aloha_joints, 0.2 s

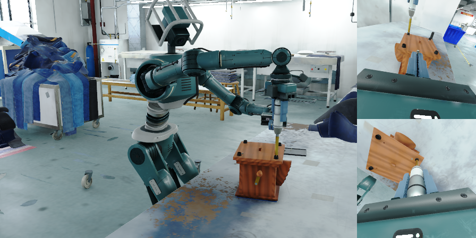R joints 112 33 -115 48 -67 93 -39, 602 -338 316, 1 1 -100, 77 -64 0, 31. L joints 45 19 -51 77 -59 46 -76, 529 -71 207, 9 -99 -9, -100 -9 0, 2. Torso joints 389. Base. Camera 816 -1626 623, -41 88 -24, 91 42 -2
[0.792, 0.334, -0.884, 1.341, -1.033, 0.807, -1.320, 0.02, 1.957, 0.571, -2.012, 0.832, -1.177, 1.619, -0.675, 0.28, 0.389, 0.000, 0.000, 0.000]

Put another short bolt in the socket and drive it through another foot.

[0.794, 0.332, -0.884, 1.337, -1.033, 0.808, -1.320, 0.04, 1.942, 0.564, -2.018, 0.814, -1.181, 1.617, -0.685, 0.00, 0.389, 0.000, 0.000, 0.000]
